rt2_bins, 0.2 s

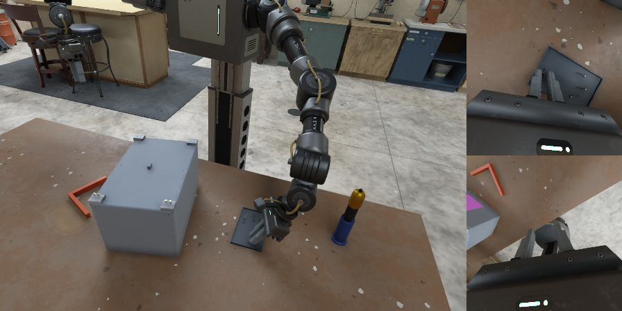R 469 -332 284, 11 21 -97, -19 -96 -23, 39. L 579 496 29, 26 -43 -86, -86 -51 0, 12. Base. Camera 1058 660 678, -72 -38 -58, -50 87 5

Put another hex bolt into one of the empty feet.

0 128 128 128 128 128 128 164 128 128 124 128 128 128 227 128 128 128
